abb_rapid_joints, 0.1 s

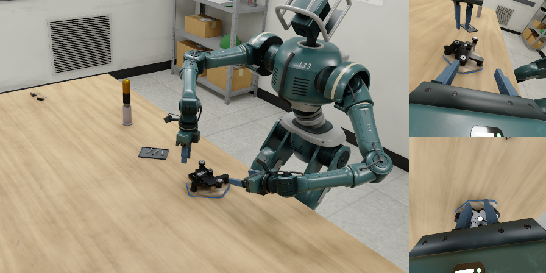R joints 88 17 -100 71 -90 79 -71, 543 -76 91, 1 -1 -100, -82 -58 -1, 28. L joints 39 50 -52 88 -51 62 -85, 463 141 98, 0 -93 -37, -100 0 0, 80. Torso joints 354. Base. Camera 1401 1041 948, -57 -67 -48, -78 62 6
T_ROB_R: MoveAbsJ [87.6,17.3,-99.6,71.3,-89.6,79.4,-70.9], vmax, fine, tool0;
T_ROB_R: g_MoveTo 27.9;
T_ROB_L: MoveAbsJ [39.1,50.4,-51.7,87.7,-51.2,61.8,-84.5], vmax, fine, tool0;
T_ROB_L: g_MoveTo 80.4;
Set_torso [354.5];
Set_base [0.0,0.0,0.0];

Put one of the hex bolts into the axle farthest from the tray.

T_ROB_R: MoveAbsJ [87.3,21.8,-99.8,73.6,-90.0,78.7,-82.8], vmax, fine, tool0;
Set_base [-0.1,-0.1,0.0];
